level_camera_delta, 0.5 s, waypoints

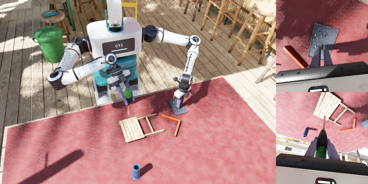R -36 898 796, 40 77 -49, 78 0 62, 35. L 316 1158 988, 0 100 0, 73 0 68, 11. Base. Camera 1186, 1 72 69, 100 -1 0

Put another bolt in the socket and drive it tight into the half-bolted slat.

R500499500500500500465 L511496487500502499500 B500500500
